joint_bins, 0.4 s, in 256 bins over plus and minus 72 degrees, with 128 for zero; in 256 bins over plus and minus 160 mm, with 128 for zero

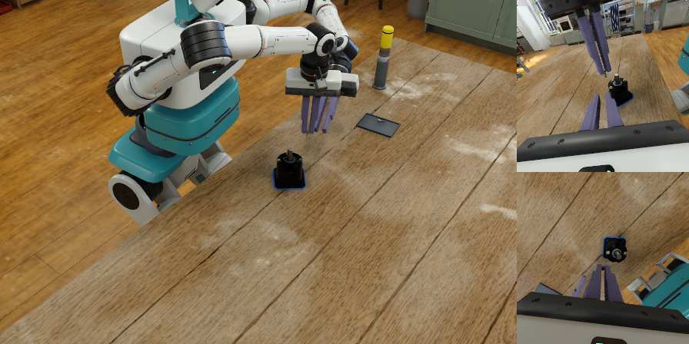R joints 130 9 -116 95 -45 70 132, 389 15 158, -7 8 -99, -90 -44 3, 8. L joints 70 73 -80 124 -51 36 -63, 395 85 118, 14 -88 -45, -99 -12 -8, 14. Torso joints 235. Base. Camera 850 -1059 982, -38 67 -64, 87 49 0

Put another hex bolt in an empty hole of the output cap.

123 132 139 137 116 133 83 0 143 132 133 123 100 161 120 39 128 128 128 128
